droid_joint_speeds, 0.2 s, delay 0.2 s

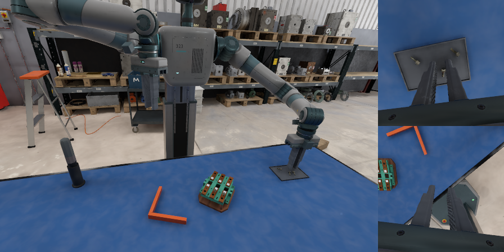R joints 113 50 -105 131 -77 83 127, 456 -228 338, 0 0 -100, -77 -64 0, 24. L joints 35 51 -44 95 -121 91 -158, 566 416 35, 1 -1 -100, 13 99 -1, 17. Torso joints 772. Base. Camera 1069 -253 551, -86 24 -44, 25 97 4

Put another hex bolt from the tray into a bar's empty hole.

[0.00, 0.00, 0.00, 0.00, 0.00, 0.00, 0.00, 0.81, -0.01, -0.01, -0.01, -0.03, -0.01, -0.03, -0.02, 0.86, 0.000, 0.000, 0.000, 0.00]
